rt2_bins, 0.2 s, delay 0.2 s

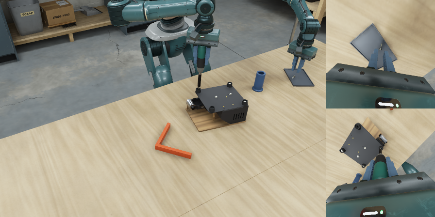R 476 -225 226, 1 0 -100, -71 -70 -1, 30. L 523 305 51, 0 1 -100, -98 -19 0, 16. Base. Camera 1260 -852 794, -67 40 -63, 51 86 0

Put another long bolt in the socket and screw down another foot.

0 128 128 127 128 128 128 255 128 128 128 128 128 128 218 128 128 128
